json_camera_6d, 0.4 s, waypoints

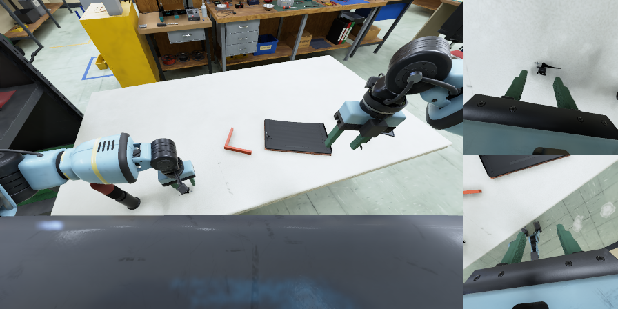R 308 -31 432, 0 56 83, 99 9 -6, 59. L -182 119 606, 4 57 82, -95 28 -15, 51. Base. Head 0 56. Camera 1362, 0 -56 -83
{"right": {"position": [0.308, -0.031, 0.432], "rotation": [0.105, -0.826, 0.554, 0.994, 0.088, -0.057], "gripper": 0.059}, "left": {"position": [-0.182, 0.119, 0.606], "rotation": [0.315, 0.773, -0.551, -0.948, 0.282, -0.146], "gripper": 0.051}, "base": [0.000, 0.000, 0.000], "head": [-0.001, 0.978]}

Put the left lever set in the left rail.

{"right": {"position": [0.308, -0.031, 0.432], "rotation": [0.105, -0.826, 0.554, 0.994, 0.088, -0.057], "gripper": 0.059}, "left": {"position": [-0.181, 0.127, 0.617], "rotation": [0.317, 0.774, -0.548, -0.947, 0.284, -0.147], "gripper": 0.045}, "base": [0.000, 0.000, 0.000], "head": [-0.001, 0.978]}
